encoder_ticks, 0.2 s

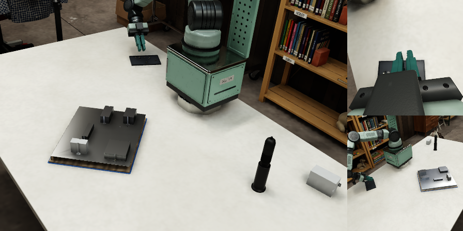R joints 118 75 39 82 -21 82 -146, 15 -421 846, 24 71 -66, 95 -31 1, 10. Camera 1040 1032 1687, -54 -62 -57, -78 62 7
3389,2899,2492,2977,1806,2982,384,10

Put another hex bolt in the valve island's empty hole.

3404,2958,2470,2884,1827,3052,361,10
